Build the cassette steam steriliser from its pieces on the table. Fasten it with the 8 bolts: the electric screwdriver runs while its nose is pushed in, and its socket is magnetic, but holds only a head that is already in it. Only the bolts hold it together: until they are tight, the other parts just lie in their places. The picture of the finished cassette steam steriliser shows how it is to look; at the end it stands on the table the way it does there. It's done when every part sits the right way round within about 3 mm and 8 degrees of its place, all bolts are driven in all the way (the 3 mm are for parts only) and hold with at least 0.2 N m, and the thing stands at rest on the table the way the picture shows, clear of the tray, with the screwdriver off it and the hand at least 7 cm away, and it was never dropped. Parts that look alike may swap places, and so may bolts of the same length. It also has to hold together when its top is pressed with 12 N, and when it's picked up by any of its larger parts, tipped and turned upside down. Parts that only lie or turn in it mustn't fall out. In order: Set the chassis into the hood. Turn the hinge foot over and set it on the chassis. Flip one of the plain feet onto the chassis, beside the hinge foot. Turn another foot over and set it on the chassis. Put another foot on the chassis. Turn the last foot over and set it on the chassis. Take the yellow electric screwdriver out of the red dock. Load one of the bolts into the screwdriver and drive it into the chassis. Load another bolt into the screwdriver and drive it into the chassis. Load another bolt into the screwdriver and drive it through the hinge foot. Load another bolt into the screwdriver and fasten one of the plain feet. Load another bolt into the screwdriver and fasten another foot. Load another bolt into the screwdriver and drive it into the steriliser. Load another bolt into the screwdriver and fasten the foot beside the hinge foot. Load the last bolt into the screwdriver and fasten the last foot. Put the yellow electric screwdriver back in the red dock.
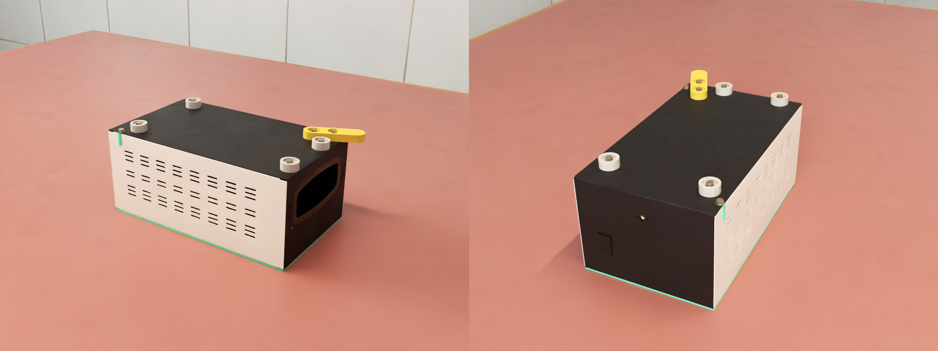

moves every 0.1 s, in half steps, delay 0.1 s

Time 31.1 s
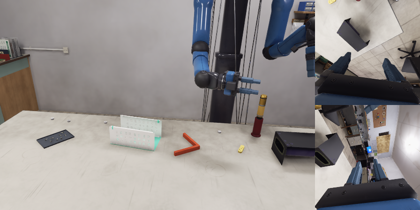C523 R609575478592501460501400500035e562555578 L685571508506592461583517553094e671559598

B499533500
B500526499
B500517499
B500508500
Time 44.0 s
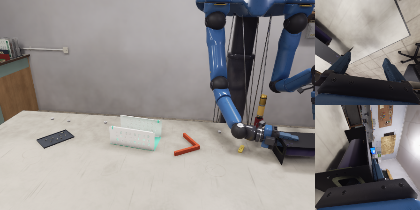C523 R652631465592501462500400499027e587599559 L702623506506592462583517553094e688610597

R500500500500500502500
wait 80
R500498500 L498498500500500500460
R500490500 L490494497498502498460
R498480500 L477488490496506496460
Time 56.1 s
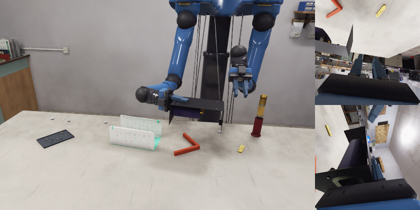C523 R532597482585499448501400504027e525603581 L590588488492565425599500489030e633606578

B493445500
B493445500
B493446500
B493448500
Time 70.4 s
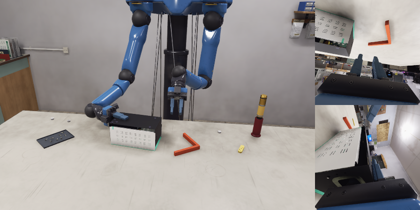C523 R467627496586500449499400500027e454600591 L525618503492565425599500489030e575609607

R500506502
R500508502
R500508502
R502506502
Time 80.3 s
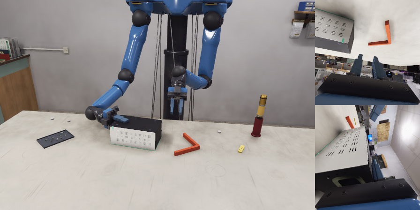C523 R467630496586500448500400500027e453599590 L525618503492565425599500489030e575609607

hold
hold
hold
hold
hold
hold
hold
hold
hold
hold
hold
hold
hold
hold
hold
R502500502
hold
hold
hold
hold
R502500500
hold
hold
hold
R502500502
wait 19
R504500504
R504500502
hold
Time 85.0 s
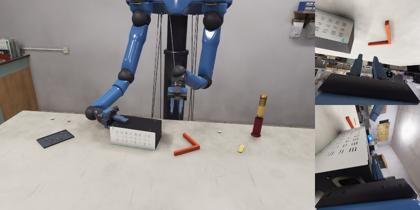C523 R467630496586500448500400500027e453599590 L525618503492565425599500489030e575609607

R502500500
R502500498
hold
hold
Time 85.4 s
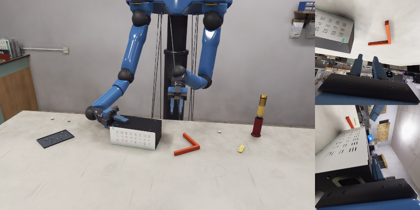C523 R467630496586500448500400500027e453599589 L525618503492565425599500489030e575609607

R502500500
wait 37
R502502500500500500515
R502502500500500500508
hold
hold
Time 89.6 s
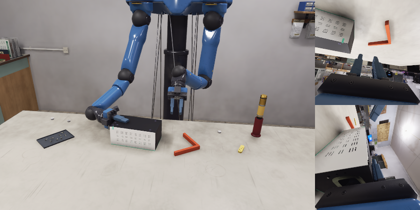C523 R467631496586500449500400500034e453599589 L525618503492565425599500489030e575609607

hold
hold
hold
hold
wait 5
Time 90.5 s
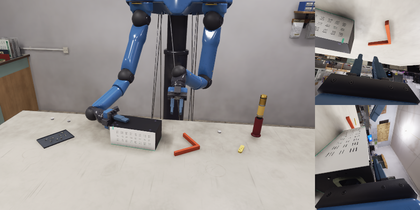C523 R467631496586500449500400500035e453599589 L525618503492565425599500489030e575609607

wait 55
R492500505
R483500511
R469500518
R454500527
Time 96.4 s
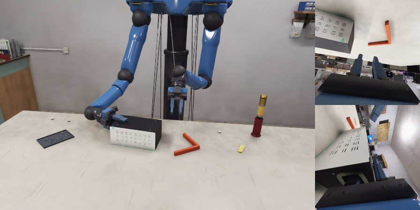C523 R464631498586500449500400500035e453599590 L525618503492565425599500489030e575609607

R448498532
R448498532
R460500525
R473500514
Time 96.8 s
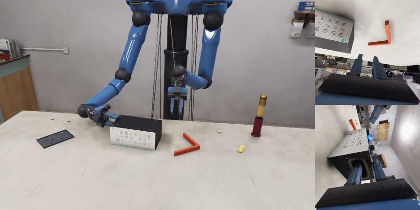C523 R453631504586500448500400500035e448599592 L525618503492565425599500489030e575609607

R486500507
hold
hold
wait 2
R498496500 L500496500
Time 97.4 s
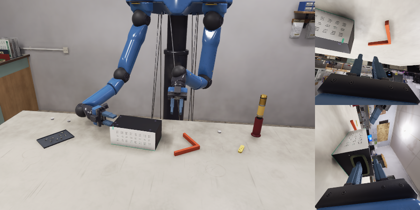C523 R451631506586500449500400500035e446598592 L525618503492565425599500489030e575609607

R498486500e498484498 L500486500e500486500
R500470500e498466496 L500470500e500468500
R502458500e498454498 L500458500e500456502
R502456502e498454498 L500456502e500454502
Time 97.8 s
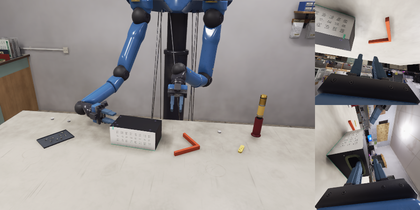C523 R450626505586500449499400500035e446594592 L525613503492565425599500489030e575606607

R500460502e498458498 L500460502e500460502
R500474500e498472498 L500474500
R500490500
R500498500
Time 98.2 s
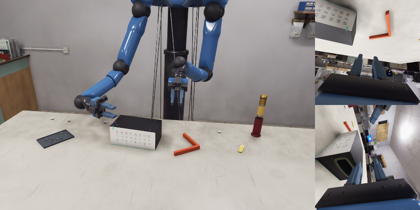C523 R451619506586500449500400500035e446586591 L525606503492565425599500489030e575597607

hold
hold
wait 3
L502500500500500500504
L510504497504502500500
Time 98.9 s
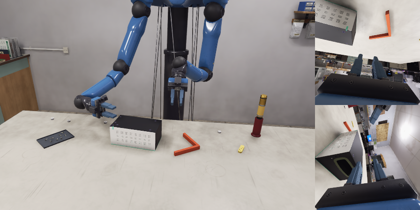C523 R450619506586500449500400500035e446586592 L525606503492565425599500489030e575597607

L522510493508504497500
L541520485514506495500
L561532478520510493500
L576538469526512492500
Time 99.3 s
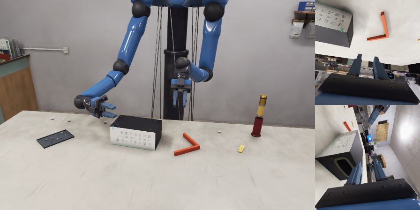C523 R450619506586500449500400500035e446586592 L530609501491570429599498486034e576597606

L584542462529514490500
L585544460529514490500
L586546464529514490500
L588542466529514488500
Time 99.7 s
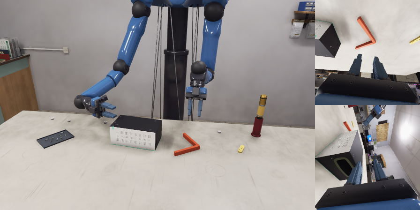C523 R450619506586500449500400500035e446586592 L548618493489584446597496474034e576596597

L590538466529514488500
L590536468529512490500
L588538472529512490500
L586540470529514490500
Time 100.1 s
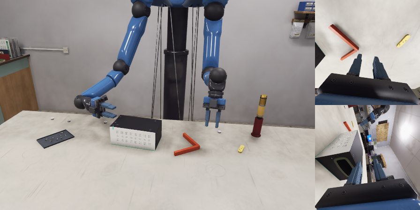C523 R450619506586500449500400500035e446586592 L568627486491594468593496463034e579591582

L586540468529514490500
L584536470527512488500
L576530473523512490500
L559522480518510493500
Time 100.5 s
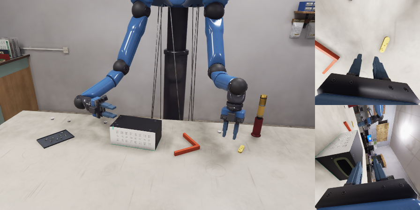C523 R451619505586500449500400500035e446586592 L587636479496599491588499452034e585582565

L539514487512506493500
L520506495506502496500
L506500498
hold
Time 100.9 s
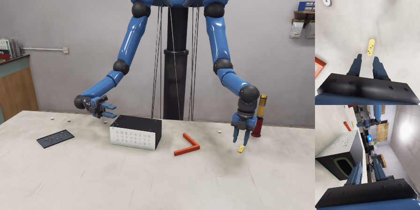C523 R451619505586500449500400500035e446586592 L596640476499600501585501448034e588574555

hold
hold
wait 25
L500500502500500500496
L504506506
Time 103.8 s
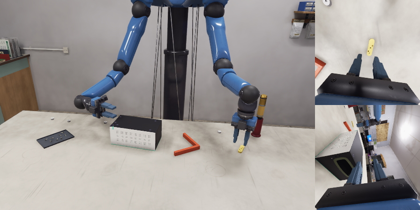C523 R451619506586500449500400500035e446586592 L596640476500600501585501448034e588574555

L509512511
L515522517500500500506
L520530523500498500500
L520532523
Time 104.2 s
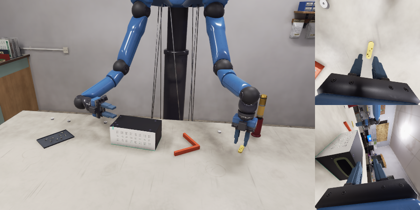C523 R450619506586500449500400500035e446586592 L598643478500600501585501448030e589575557

L515528517
L509520509
L504512504
hold
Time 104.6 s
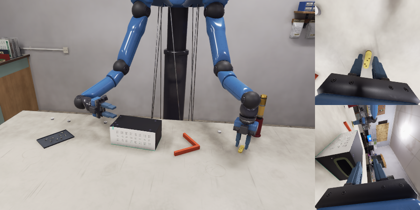C523 R451619506586500449500400500035e446586592 L601649482499600501586501449030e590578559

hold
hold
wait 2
L500502500
L500506500
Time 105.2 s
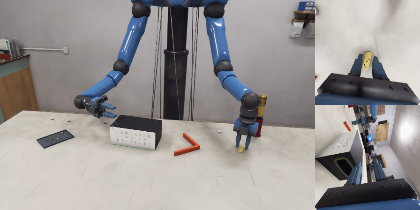C523 R451619506586500449500400500035e446586592 L602650482500600501586501449030e590578560

L500508500
L500506500
hold
L500502500
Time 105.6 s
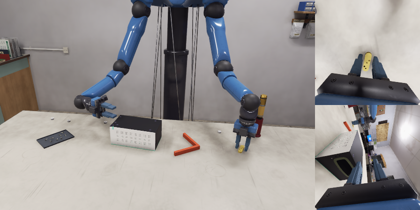C523 R451619505586500449500400500035e446586592 L602651482500600501586501449030e590577559

hold
L500502500
L500504500
L500506500
L500500500
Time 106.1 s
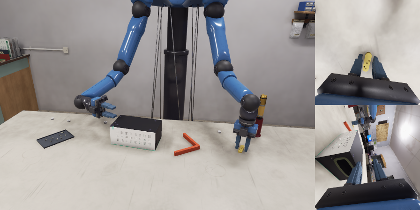C523 R450619506586500449500400500035e446586592 L602652482500600501586501449030e590577559

hold
hold
hold
hold
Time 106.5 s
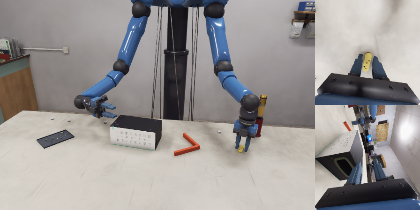C523 R451619506586500449500400500035e446586592 L602652482500600501586501449030e590577559

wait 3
L500496500
L500490500
hold
hold
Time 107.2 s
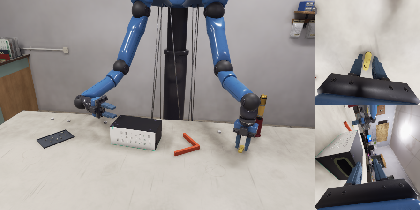C523 R451619505586500449500400500035e446586592 L602651482500600501586501449030e590577559

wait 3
L502498500500500500495
hold
L500500500
hold
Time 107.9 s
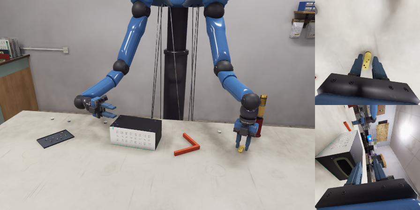C523 R451619506586500449500400500035e446586592 L602650482500600501586501449030e591577559

L500498500500500500495
L500498500
L500500500500500500495
hold
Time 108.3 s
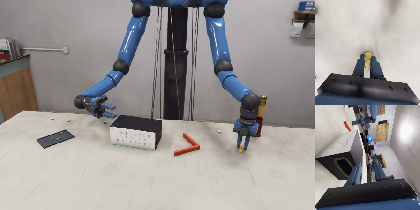C523 R450619506586500449500400500035e446586592 L602650481500600501586501449020e590577559

L500500500500500500495
hold
L500500500500500500495
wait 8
R500500500500500500495
R508496503504500498500 L500494502
R519490507508498497500 L500486502
R535484516516494493500 L492476505496494504500
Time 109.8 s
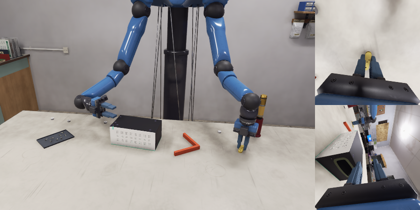C523 R451619506586500449499400499035e447586592 L602650482500600501586501449017e590577559

R554478522527492488495 L481466509493486511500
R572474529537490483500 L463462519487474521500
R583472534547488479500 L446460526482460531500
R589478536554486474500 L428462535485450541500
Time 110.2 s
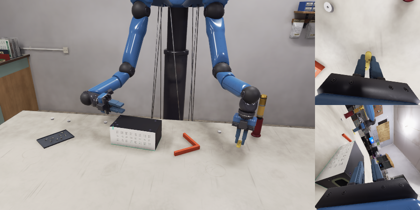C523 R463614510588502453491403478025e455592600 L597643483492599495591505459017e590582566

R591484536560486472500 L417462542491444551500
R593490534564484474500 L411462544500444556500
R592494532568482475503 L407462547510448559500
R593496534571480477500 L409462548518452561500
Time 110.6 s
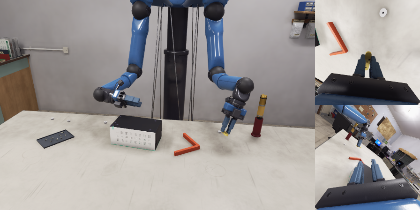C523 R483611518593503465478426437025e465595608 L580634492464591478593536496017e588591583

R593496536571480479500 L413464548526456562500
R587494536567480481496 L413462548536460564500
R576492533559482486500 L415460550542466561500
R558494524547486491500 L415460550548472559500
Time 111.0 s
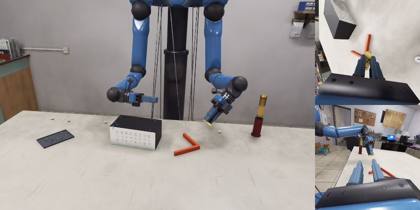C523 R504610526598502480482473406028e470597612 L560626503434572477563569536017e585595595

R535496518532490494506 L415462550554478558500
R517498509518494497500 L419462552558484556500
R506500504 L423462551562490552500
L425462549565496548500
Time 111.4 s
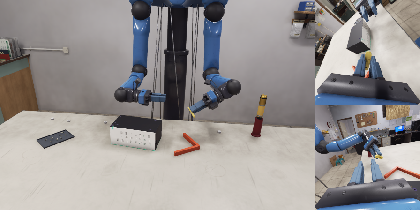C523 R513609530599501489489500401024e472597613 L542617514412546487523566572017e584597601

R500500500500500500500 L431462545567502545500
L437464542567506541500
L443466540563508536500
L456472531548508527500
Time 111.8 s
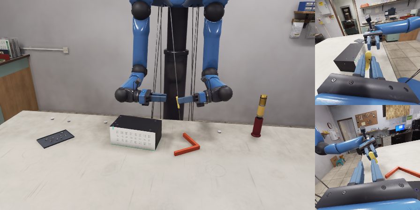C523 R513609530599501489489500401024e472597613 L527609524401516503507526596017e582597603

L471482520531506516500
L485490511519504509500
L494496504
hold
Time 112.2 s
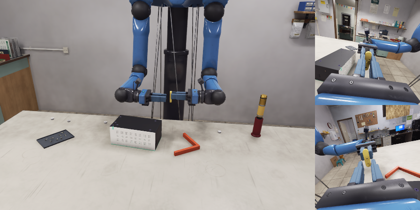C523 R513609530599501489489500401024e472597613 L519604529401501510510500599017e581597603

hold
hold
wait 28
R504498500
R514498499
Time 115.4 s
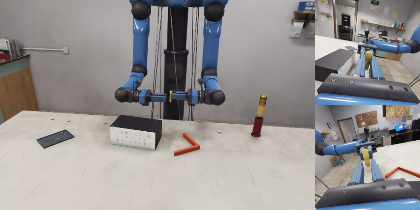C523 R513609530599501489489500401024e472597613 L519604529401500510510500599017e581597603

R520500499
R522500498
R516498499
hold
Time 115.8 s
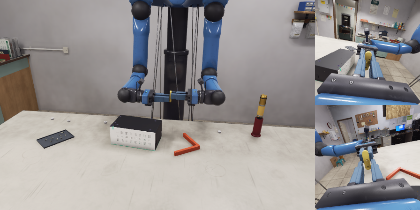C523 R517609529599501489489500401024e472597613 L519604529401500510510500599017e581597603

hold
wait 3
R502500502
R506500502
hold
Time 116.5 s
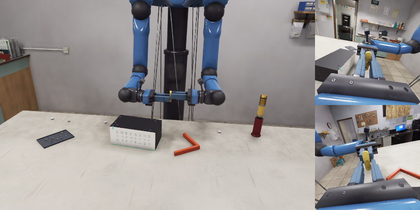C523 R518609529599501489489500401024e472597614 L519604529401500510510500599017e581597603

R504498500
R504498500
R504500500
R504500500
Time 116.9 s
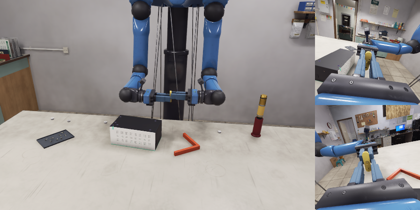C523 R519608529599501489489500401024e473597614 L519604529401500510510500599017e581597603

R506498500
R506498500
R500500500 L500500500
hold
hold
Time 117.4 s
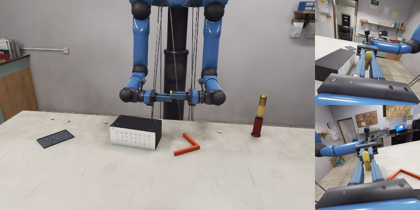C523 R519608529599501489489500401024e473597614 L520604529401500510510500599017e581597603

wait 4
R500498502
hold
hold
R498500500
hold
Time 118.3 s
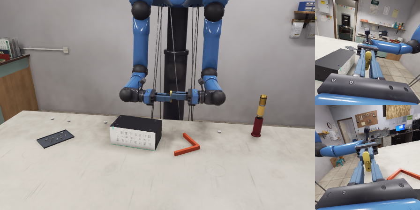C523 R519608529599501489489500401024e473597614 L520604529401500510510500599017e581597603

R500500500
hold
R500500500500500500495
hold
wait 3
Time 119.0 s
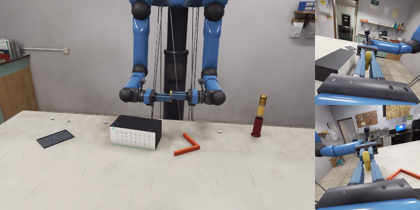C523 R519608529599501489489500401019e473597614 L520604529401500510510500599017e581597603

R500498500500500500495
hold
R500498502500500500495
hold
hold
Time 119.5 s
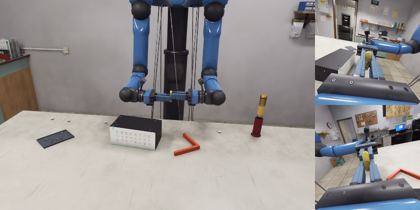C523 R519608529599501489489500401017e473597614 L520604529401500511511500599017e581597603

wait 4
L500500500500500500514
L500500500500500500510
hold
hold
R500500500
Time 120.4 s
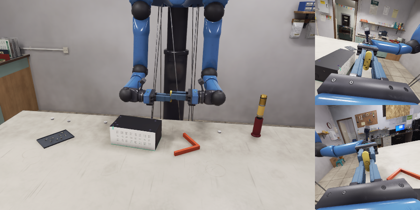C523 R519608530599501489489500401017e473597614 L520604529401500511511500599027e581597603

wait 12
R496500500 L504498500
R488500499498500500500 L512498499
R476500498490500505500 L516498497
R468500494479498511500 L516500499
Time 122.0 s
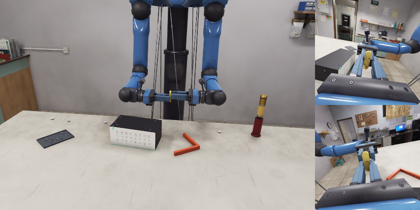C523 R518608529599501489489500401017e472597614 L521604529401500511511500599027e581597603

R465502488463498519500 L516500499
R465506482450498528500 L516498499
R465508480440496532500 L510498499
R466508476436494536500
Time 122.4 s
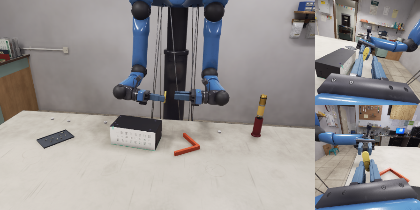C523 R510609527599512488492472404017e471596611 L525604529401500511511500599027e582597603

R466510474434490539500
R466510474434486539500
R464508472436484538500
R462508473439480540500
